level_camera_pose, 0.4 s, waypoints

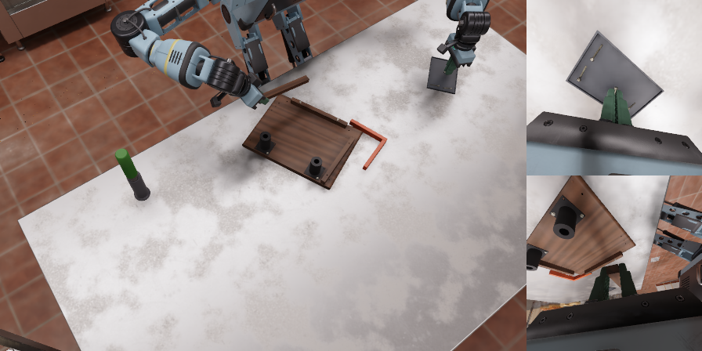R 5 1045 839, 48 81 33, -56 -1 83, 19. L 652 1174 1067, 0 100 0, -17 0 99, 2. Base. Camera 1961, 1 88 48, 100 -1 0
R501761460548581533444499583019 L663794517500600500483500599002 B500500500

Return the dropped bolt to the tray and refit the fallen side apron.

R501761460548581533444499583000 L663795517500600500483500599000
